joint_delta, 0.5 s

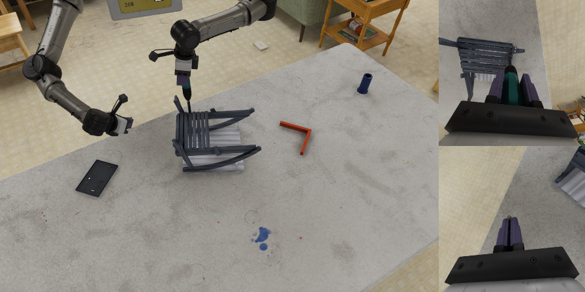R joints 53 35 -65 77 107 -92 81, 489 -161 118, -51 51 -69, 70 71 1, 2. L joints 90 29 -89 100 -85 83 -34, 509 67 298, -5 -15 -99, -97 25 1, 30. Torso joints 369. Base. Camera 1458 -31 1064, -62 14 -77, 25 97 -2

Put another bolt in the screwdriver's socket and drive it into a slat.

R500500500500500500500502 L500500500501498498500470
